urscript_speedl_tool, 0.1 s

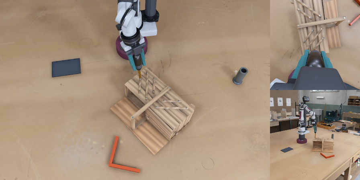R 5 836 589, 18 98 -11, -88 11 -47, 33. Camera 1090, -1 87 49, 100 1 0

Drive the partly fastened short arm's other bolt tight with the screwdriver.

speedl(in_tool([0.000, 0.000, 0.000, 0.00, 0.00, 0.00]), a=5)
rq_move(255)
